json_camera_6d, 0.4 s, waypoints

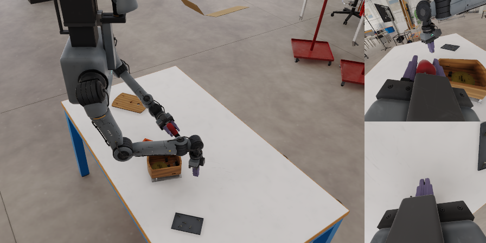R 75 280 1875, 4 81 58, -36 55 -75, 2. L -46 57 1982, 56 60 -57, -79 60 -14, 39. Base. Camera 2277, 3 -77 -64
{"right": {"position": [0.075, 0.280, 1.875], "rotation": [0.932, 0.182, -0.314, -0.361, 0.554, -0.750], "gripper": 0.002}, "left": {"position": [-0.046, 0.057, 1.982], "rotation": [-0.259, -0.531, -0.807, -0.787, 0.601, -0.143], "gripper": 0.039}, "base": [0.000, 0.000, 0.000]}

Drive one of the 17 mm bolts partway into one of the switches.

{"right": {"position": [0.083, 0.234, 1.909], "rotation": [0.723, 0.401, -0.562, -0.689, 0.379, -0.617], "gripper": 0.000}, "left": {"position": [-0.047, 0.067, 2.003], "rotation": [-0.473, -0.573, -0.670, -0.768, 0.640, -0.005], "gripper": 0.000}, "base": [0.000, 0.000, 0.000]}
